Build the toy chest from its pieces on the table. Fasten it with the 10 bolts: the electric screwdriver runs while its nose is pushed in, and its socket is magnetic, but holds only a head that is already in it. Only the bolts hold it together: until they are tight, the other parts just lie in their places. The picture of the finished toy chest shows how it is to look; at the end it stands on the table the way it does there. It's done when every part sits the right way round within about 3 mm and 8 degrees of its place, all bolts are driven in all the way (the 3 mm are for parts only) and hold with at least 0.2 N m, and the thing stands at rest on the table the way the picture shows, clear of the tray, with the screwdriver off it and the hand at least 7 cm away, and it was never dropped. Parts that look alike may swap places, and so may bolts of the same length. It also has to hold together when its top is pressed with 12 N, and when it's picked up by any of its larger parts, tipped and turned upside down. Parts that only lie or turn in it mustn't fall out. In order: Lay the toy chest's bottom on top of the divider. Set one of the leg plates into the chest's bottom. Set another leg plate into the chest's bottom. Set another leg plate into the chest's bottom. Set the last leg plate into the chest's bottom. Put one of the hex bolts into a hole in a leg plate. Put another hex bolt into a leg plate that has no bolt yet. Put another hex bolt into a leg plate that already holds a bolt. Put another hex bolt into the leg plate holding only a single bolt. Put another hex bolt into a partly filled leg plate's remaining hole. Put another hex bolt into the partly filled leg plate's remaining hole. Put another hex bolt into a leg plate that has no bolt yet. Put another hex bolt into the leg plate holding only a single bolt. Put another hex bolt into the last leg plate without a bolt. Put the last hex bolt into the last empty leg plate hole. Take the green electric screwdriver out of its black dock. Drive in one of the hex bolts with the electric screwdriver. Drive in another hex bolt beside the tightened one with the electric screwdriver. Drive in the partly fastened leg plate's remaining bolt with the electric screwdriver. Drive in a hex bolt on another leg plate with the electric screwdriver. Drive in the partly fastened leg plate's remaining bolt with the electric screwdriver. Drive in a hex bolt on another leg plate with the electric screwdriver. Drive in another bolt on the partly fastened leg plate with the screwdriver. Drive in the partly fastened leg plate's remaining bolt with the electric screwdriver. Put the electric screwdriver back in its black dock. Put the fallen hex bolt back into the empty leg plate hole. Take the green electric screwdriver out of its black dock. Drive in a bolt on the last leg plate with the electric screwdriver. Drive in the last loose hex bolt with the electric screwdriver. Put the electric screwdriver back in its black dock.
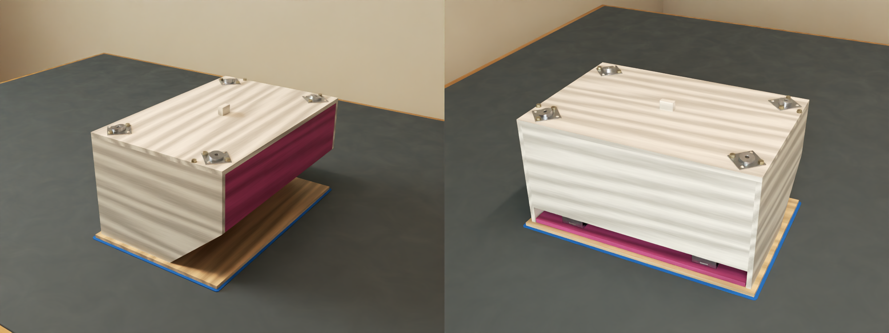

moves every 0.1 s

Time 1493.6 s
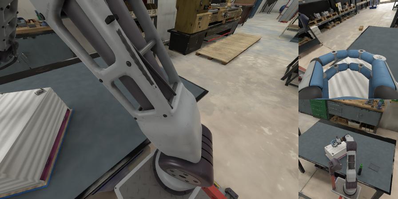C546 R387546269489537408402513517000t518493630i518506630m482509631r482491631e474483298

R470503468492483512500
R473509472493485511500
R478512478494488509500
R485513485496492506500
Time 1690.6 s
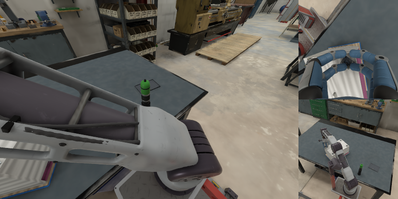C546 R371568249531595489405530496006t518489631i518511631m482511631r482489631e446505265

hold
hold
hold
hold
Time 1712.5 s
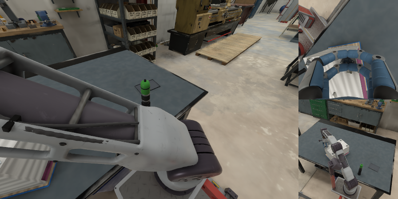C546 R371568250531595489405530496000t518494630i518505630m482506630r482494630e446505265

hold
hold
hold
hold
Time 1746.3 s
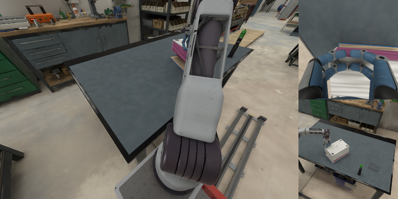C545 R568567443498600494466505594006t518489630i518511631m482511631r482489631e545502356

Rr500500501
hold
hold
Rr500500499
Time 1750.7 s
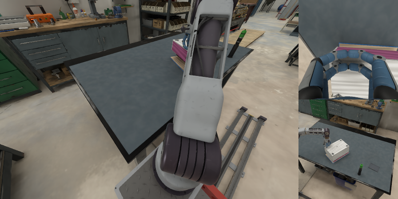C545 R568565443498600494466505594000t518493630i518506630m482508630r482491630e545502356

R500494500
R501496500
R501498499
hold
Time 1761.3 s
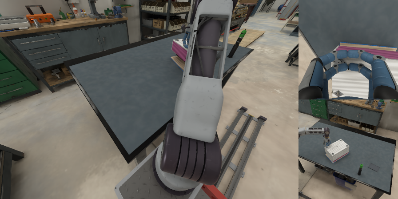C545 R568563442500600492461507592000t518493630i518506629m482508630r482491630e545502356

R503495495492481493500
R504496494489476492500
R504496493487472491500
R505496493485471491500
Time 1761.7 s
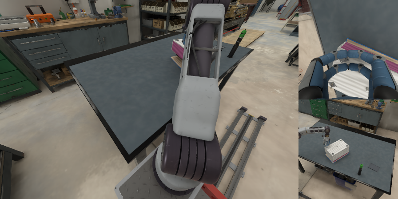C545 R570561440514597481437524574000t518493630i518506629m482508630r482491630e542505359

R505496494484472492500
R506496495483473492500
R506496495482473493500
R505495496481473493500
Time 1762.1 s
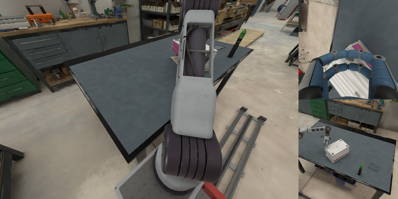C545 R573559437534589469418544537000t518493630i518506629m482508630r482491630e537509363

R506494497480474493500
R505495498479475493500
R506494498478476494500
R505495500477477495500
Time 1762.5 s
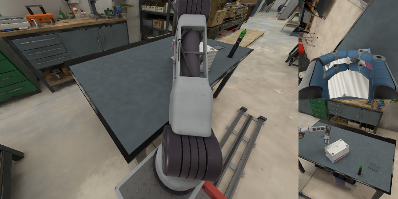C545 R576557436554575462417556492000t518493630i518506629m482508630r482491630e533512366

R505496500476478495500
R504496501475478494500
R503495502475479494500
R502496503474480494500
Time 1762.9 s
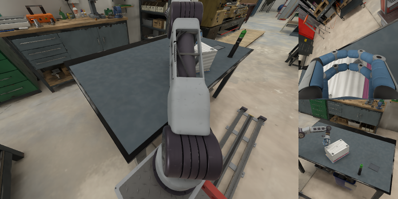C545 R578554436571556458430551450000t518493630i518506629m482508630r482491630e529515368

R502497504473482494500
R501497505472483494500
R501499505471485494500
R500498505471486494500
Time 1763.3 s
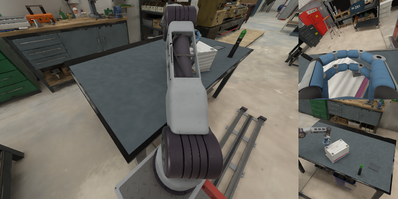C545 R579552438585534460449531419000t518493630i518506629m482508630r482491630e525518370

R500501505473488494500
R500502504477490494500
R500503503482493495500
R500502502488496497500
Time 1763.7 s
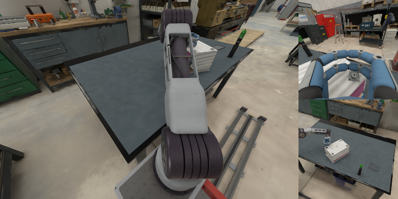C545 R580552439592514464463505407000t518493630i518506629m482508630r482491630e523520371

R500501502494498498500
hold
hold
hold
hold
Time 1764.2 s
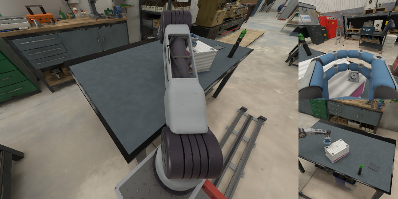C545 R580552440593511465465501406000t518493630i518506629m482508630r482491630e523520371

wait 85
R499500500
R498501500500500499500
R497503501499500498500
R495507502498500496500
R494509502498500495500
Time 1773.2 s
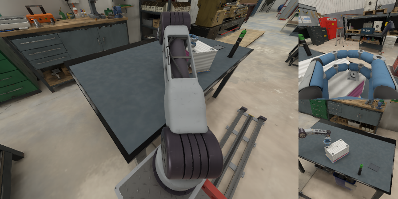C545 R578553440593508465465500406000t518493630i518506629m482508630r482491630e522522372

R494510502499500496500
R495508502499500497500
R497507502499500498500
R498505501
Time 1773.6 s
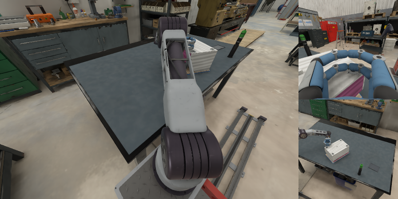C545 R576557441594503465465500406000t518493630i518506629m482508630r482491630e521525374

R500503500500500499500
hold
hold
hold
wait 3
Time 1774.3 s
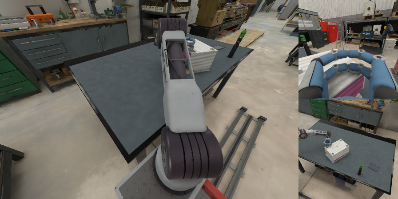C545 R576558441594502465465501406000t518493630i518506629m482508630r482491630e521526374

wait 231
R500501500
R500502499501500500500
hold
R500501499
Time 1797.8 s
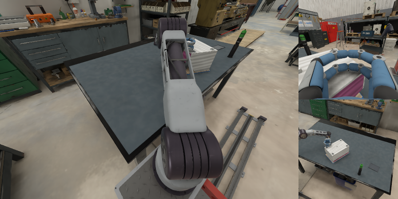C545 R576558441594502465465501406000t518493630i518506629m482508630r482491630e521526374

hold
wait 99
R499501500501500500500
hold
hold
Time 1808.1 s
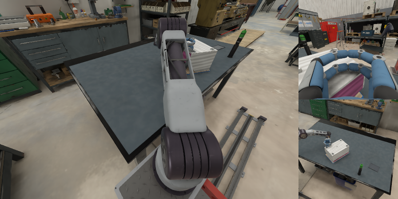C545 R576559441594503465465502406000t518493630i518506629m482508630r482491630e521526374

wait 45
R500502500
R500504500
hold
hold
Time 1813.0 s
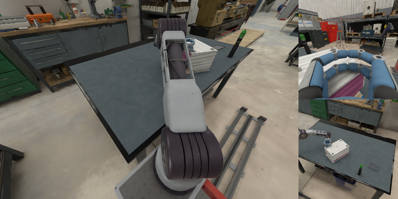C545 R576560441594503465465502406000t518493630i518505629m482507630r482492630e521526374

Rt500501500r500503499
hold
hold
Rr500503499
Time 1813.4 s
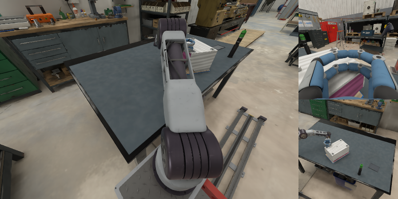C545 R576560441594503465465502406000t518494630i518505629m482507630r482492630e521526374

hold
hold
hold
hold
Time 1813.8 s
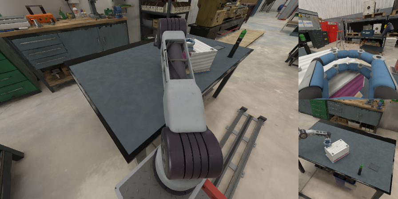C545 R576560441594503465465502406000t518494630i518505629m482507630r482492630e521526374

hold
hold
hold
hold
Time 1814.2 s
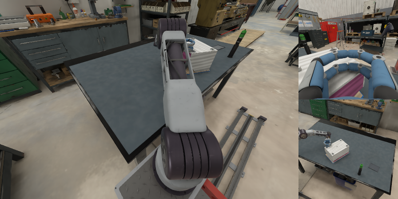C545 R576560441594503465465502406000t518494630i518505629m482507630r482492630e521526374

hold
hold
hold
hold
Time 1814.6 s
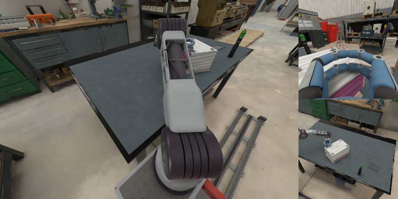C545 R576560441594503465465502406000t518494630i518505629m482507630r482492630e521526374

hold
hold
hold
hold
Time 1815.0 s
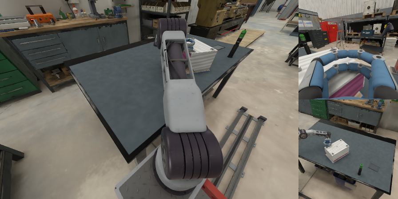C545 R576560441594503465465502406000t518494630i518505629m482507630r482492630e521526374

hold
hold
hold
hold
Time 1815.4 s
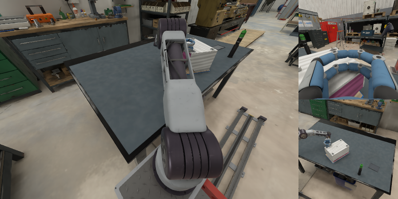C545 R576560441594503465465502406000t518494630i518505629m482507630r482492630e521526374

hold
hold
hold
hold
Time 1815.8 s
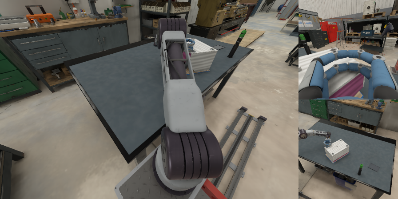C545 R576560441594503465465502406000t518494630i518505629m482507630r482492630e521526374

hold
hold
hold
hold
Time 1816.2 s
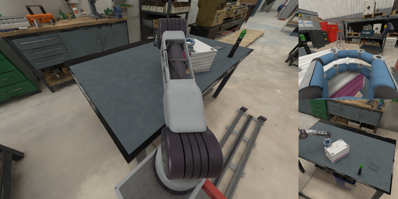C545 R576560441594503465465502406000t518494630i518505629m482507630r482492630e521526374

hold
hold
hold
hold
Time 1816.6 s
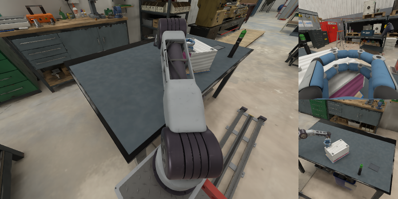C545 R576560441594503465465502406000t518494630i518505629m482507630r482492630e521526374

hold
Rt500501499i500498499
hold
hold
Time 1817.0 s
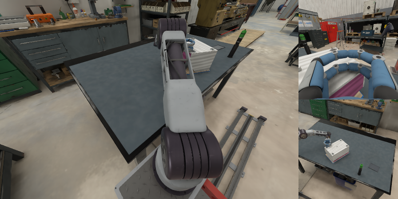C545 R576560441594503465465502406000t518494629i518505629m482507630r482492630e521526374

hold
hold
hold
hold
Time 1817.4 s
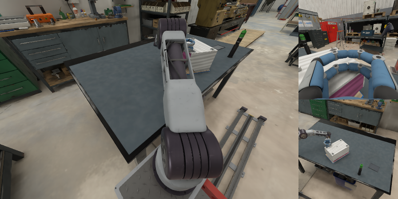C545 R576560441594503465465502406000t518494629i518505629m482507630r482492630e521526374

hold
hold
hold
hold
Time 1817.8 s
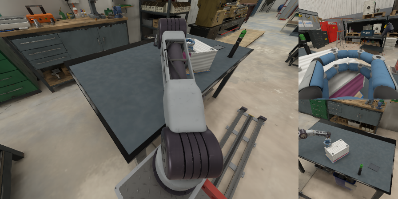C545 R576560441594503465465502406000t518494629i518505629m482507630r482492630e521526374

hold
hold
hold
hold
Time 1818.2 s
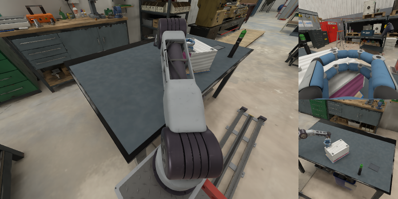C545 R576560441594503465465502406000t518494629i518505629m482507630r482492630e521526374

hold
hold
Ri500499500
Rt500498501i500503501m500501500r500499500
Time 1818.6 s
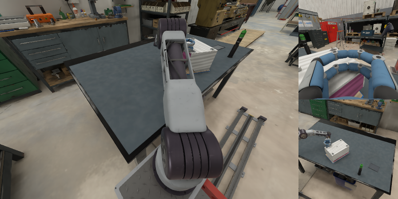C545 R576560441594503465465502406000t518494629i518505629m482507630r482492630e521526374

Rt500495501i500506501m500504500r500496500
Rt500494501i500507501m500505500
Rr500496501
hold
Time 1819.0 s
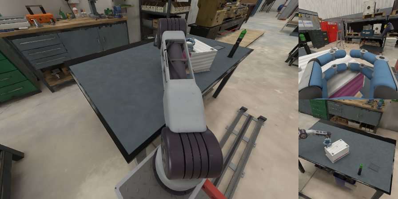C545 R576560441594503465465502406007t518488631i518511630m482512630r482488630e521526374

hold
hold
hold
hold
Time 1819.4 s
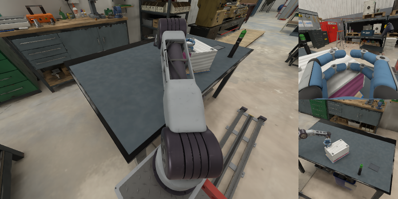C545 R576560441594503465465502406008t518488631i518512630m482512630r482487631e521526374

hold
hold
hold
hold
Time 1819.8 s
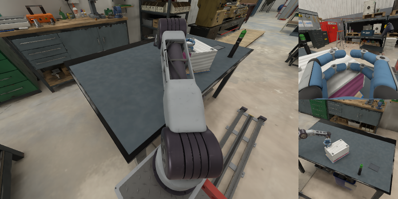C545 R576560441594503465465502406008t518488631i518512630m482512630r482487631e521526374

hold
hold
hold
hold
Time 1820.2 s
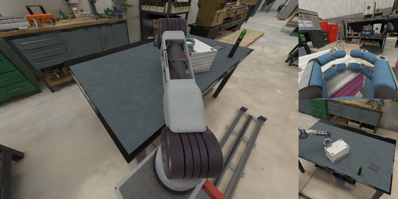C545 R576560441594503465465502406008t518488631i518512630m482512630r482487631e521526374

hold
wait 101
R500498500
R500496500
R500493499501500500500
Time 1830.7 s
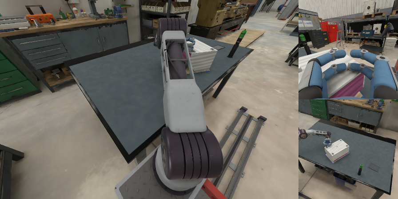C545 R576559441594503465465502406008t518488631i518512630m482512630r482487631e521526374

R500490498503500500500
R499487496508501499500
R498486494514503498500
R497488491522505497500
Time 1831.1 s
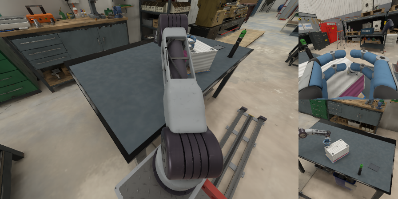C545 R576554439593505464464512408008t518488631i518512630m482512630r482487631e521522372

R496489488529506496500
R495492485533507494500
R495495485534508494500
R495497486535509494500
